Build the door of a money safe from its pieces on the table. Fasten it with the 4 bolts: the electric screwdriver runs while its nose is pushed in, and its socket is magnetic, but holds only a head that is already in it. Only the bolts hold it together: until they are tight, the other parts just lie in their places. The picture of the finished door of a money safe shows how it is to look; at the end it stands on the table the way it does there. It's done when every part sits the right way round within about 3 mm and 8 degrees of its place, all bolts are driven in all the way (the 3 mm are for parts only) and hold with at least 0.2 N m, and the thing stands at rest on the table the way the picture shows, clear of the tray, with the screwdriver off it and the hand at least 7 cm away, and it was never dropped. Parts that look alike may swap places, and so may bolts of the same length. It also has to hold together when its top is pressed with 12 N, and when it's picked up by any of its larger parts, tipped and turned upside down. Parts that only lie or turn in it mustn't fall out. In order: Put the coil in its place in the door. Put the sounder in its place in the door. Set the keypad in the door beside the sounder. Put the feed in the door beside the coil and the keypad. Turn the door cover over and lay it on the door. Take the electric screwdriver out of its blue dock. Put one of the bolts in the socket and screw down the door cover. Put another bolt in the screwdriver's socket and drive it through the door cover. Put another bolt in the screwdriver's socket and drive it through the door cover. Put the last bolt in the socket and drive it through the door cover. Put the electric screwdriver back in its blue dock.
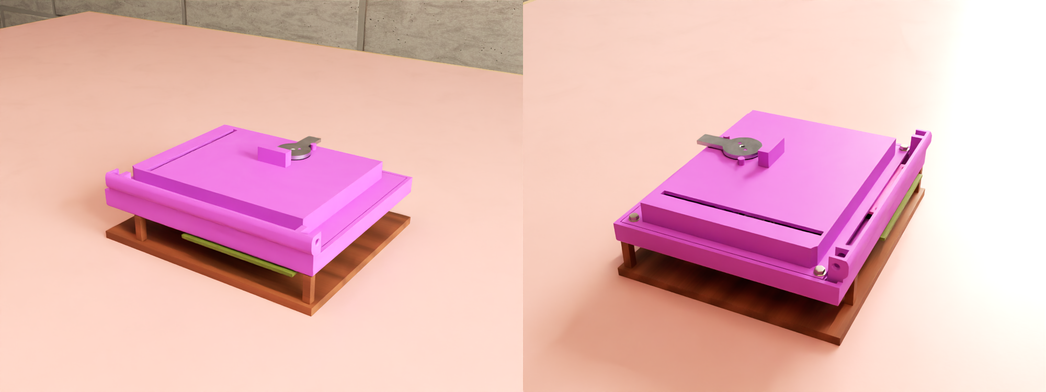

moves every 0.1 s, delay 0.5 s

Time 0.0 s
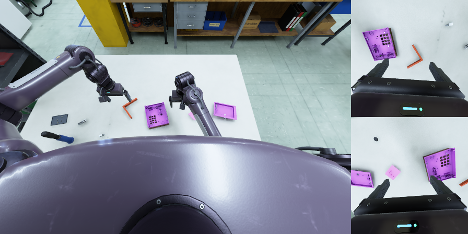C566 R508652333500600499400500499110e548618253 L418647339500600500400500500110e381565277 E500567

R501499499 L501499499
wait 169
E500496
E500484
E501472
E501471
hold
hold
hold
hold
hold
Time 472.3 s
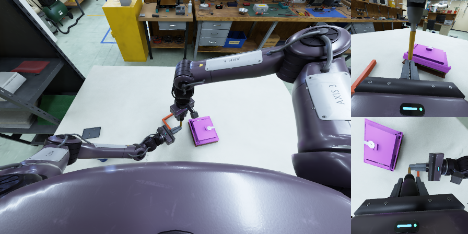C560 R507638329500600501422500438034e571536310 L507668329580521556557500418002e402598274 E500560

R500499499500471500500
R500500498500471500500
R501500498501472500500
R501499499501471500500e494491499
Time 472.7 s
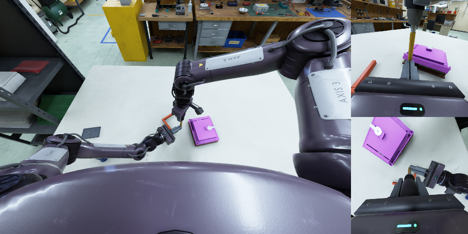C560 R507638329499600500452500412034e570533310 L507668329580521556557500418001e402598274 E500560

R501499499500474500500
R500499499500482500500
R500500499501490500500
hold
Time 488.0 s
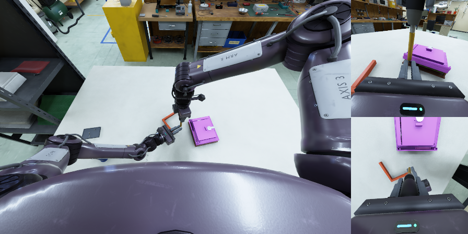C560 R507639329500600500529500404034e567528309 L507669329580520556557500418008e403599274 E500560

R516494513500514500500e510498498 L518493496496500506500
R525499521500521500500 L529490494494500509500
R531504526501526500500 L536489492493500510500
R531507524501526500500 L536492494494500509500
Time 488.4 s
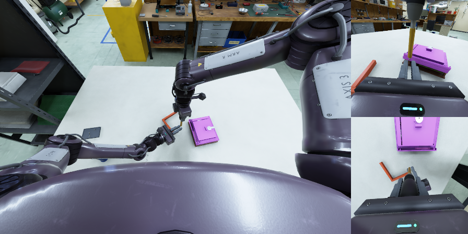C560 R507636330499600500527500404034e568527308 L508668329580521556557500418008e403599274 E500560

R526508521500522500500 L531496497495500508500
R518510514500515500500 L524502501497500505500
R510512508500509500500 L517506504498500502500
R504512504501505500500 L511509505499500501500
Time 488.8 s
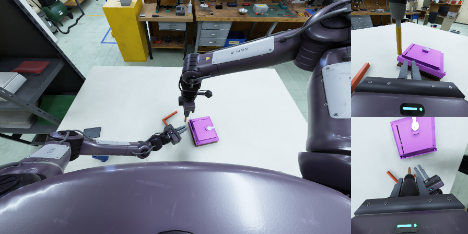C560 R517636338500600500498500400034e574529308 L519665327577534554557500418008e406597279 E500560

R501511501e494506503 L509508505
R500508499 L506506503
R499504498 L504504501
hold
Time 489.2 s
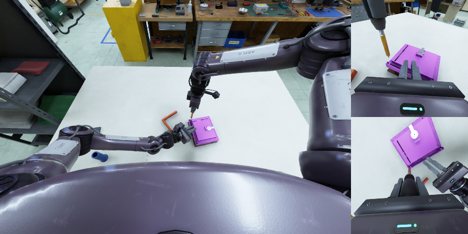C560 R525641345499600500473500404034e578534307 L530666327574543552557500418008e413599283 E500560

hold
hold
hold
hold
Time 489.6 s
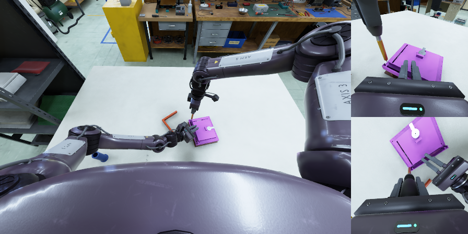C560 R526646346499600501471501404034e577536308 L533670329574544552557500418008e417600283 E500560

hold
hold
hold
hold
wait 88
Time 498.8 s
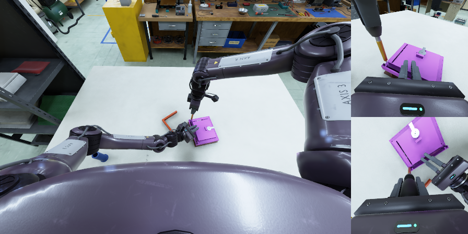C560 R525646346499600501471501404034e577536308 L533670329574544552557500418008e417600283 E500560

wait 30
R500499499
R500501499 L500500499
R499502499 L500501499
R499502499 L500501499
R499502499 L500501500
R500503499 L500501499501500500500
R500502499 L499501499
R500501498 L499501499
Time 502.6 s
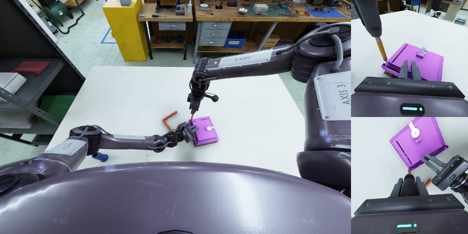C560 R525647346499600501471501404034e577536308 L533670329574544552557500418008e417601283 E500560

R500501498
R500501499 L501500499
L501501499
R499501499
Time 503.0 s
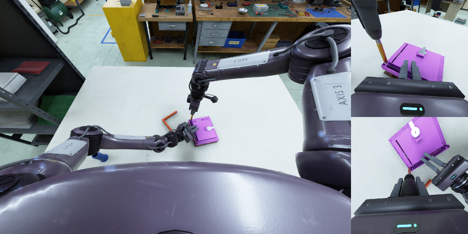C560 R525648346499600501471501404034e576537308 L533671329574544552557501418008e418601283 E500560

L500501500
R499501500 L500501500
R500501500 L500501499501499500500
R501500499
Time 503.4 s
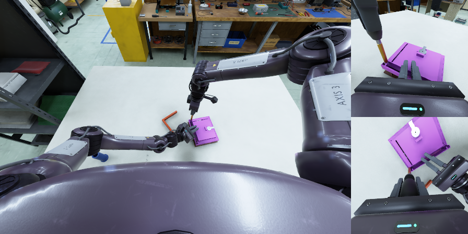C560 R525649346499600501471501404034e576538309 L533671329574543552557501418008e418601283 E500560

L500499498500500500500
R501500498 L500500499
R501500498
hold
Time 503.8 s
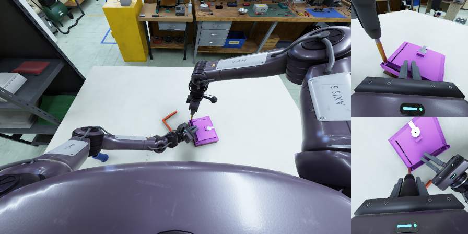C560 R525649346500600501471501404034e576538309 L533672330573543552558501418008e419602283 E500560

R500500498
R499500498
L500500499
R500501499
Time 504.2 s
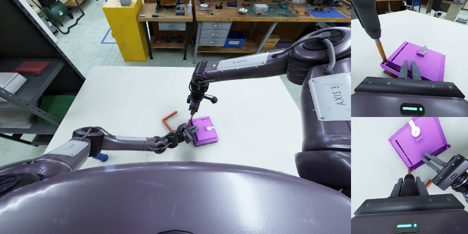C560 R525649346499600501471501404034e577538309 L533672329573543553558501419008e419602283 E500560

R500501499499500500500
R500502499 L500500499
hold
hold
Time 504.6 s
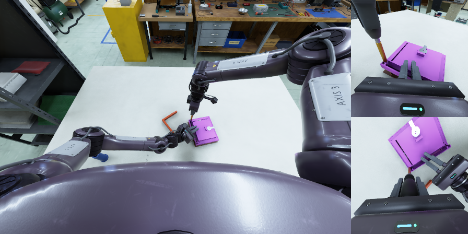C560 R525649346499600501471501404034e576538309 L533672329573543553558501419008e419602283 E500560

hold
hold
hold
hold
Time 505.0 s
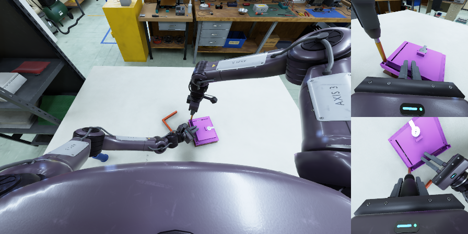C560 R525650346500600501471501404034e576538309 L533673329573543553558501418008e419602283 E500560

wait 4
R500499498
R500497498
hold
R501498500
R501499499
hold
R500499498
hold
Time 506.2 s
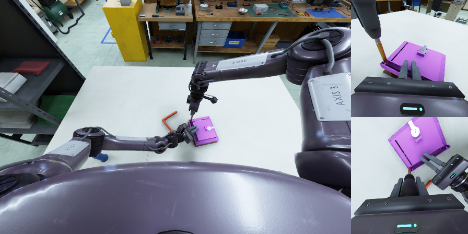C560 R525649346499600500471500404034e576538309 L533673329573543553558501418008e419602282 E500560

R499499499
hold
R499498500
hold
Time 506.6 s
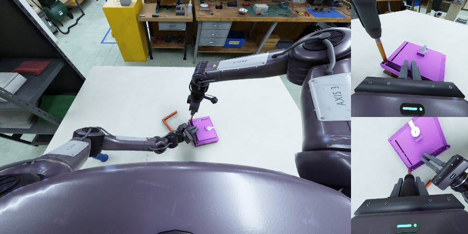C560 R525649346499600501471500404034e577538309 L533673329573543553558501419008e419602283 E500560

R501499500
hold
R502499499
hold
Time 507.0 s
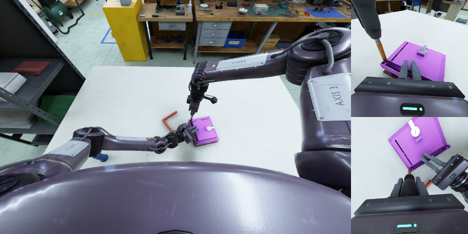C560 R525650346499600500471500404034e576538309 L533673329573543553558501419008e419602282 E500560

R500499498
hold
hold
R500500499
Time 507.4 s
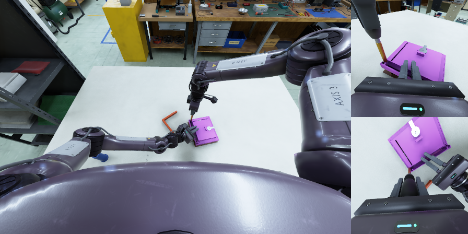C560 R525650346499600500471500404034e576539309 L533673329573543553558501418008e419602282 E500560

hold
hold
hold
hold
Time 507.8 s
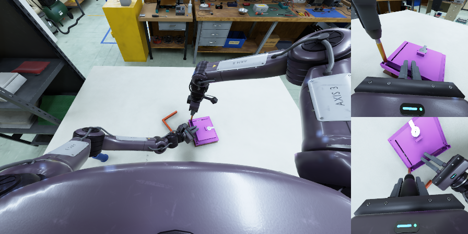C560 R525650346499600501471500404034e576539309 L533673329573543553558501418008e419602282 E500560

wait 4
R500501499 L500503499
R500503499 L500506499
R500503498 L499508498
R500504499 L498509499
R500505499
hold
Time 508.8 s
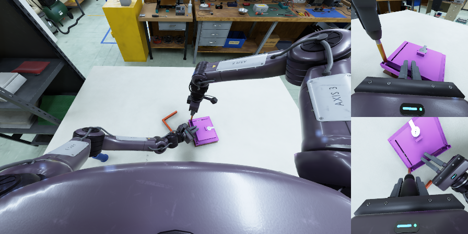C560 R525650346499600500471500404034e576539309 L533673329573543553558501418008e420602282 E500560

R501505499
L497510498
R501504499
R501504499 L497509498
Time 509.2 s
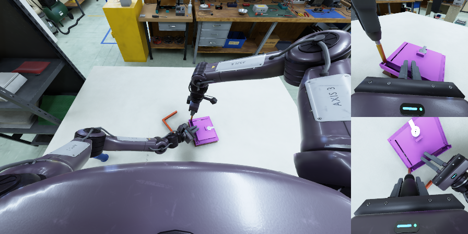C559 R525651347500600501471501404034e575540310 L534673330574541553558501418008e420603283 E500560

R501505499
L498510498
hold
hold
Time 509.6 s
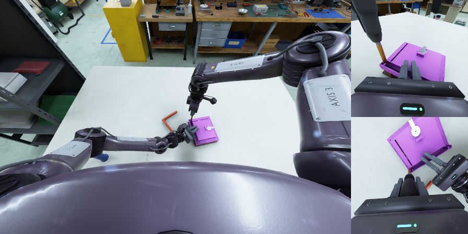C559 R525652347500600500471500404034e575540310 L534673330574541553558501418008e420603283 E500560

hold
R501505499
hold
hold
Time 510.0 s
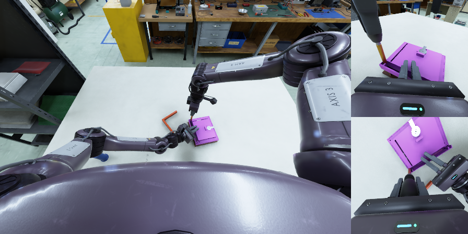C559 R525652347499600501472500404034e575540310 L534673331574541553558501419008e420603283 E500560

R500505499
hold
hold
R501505499
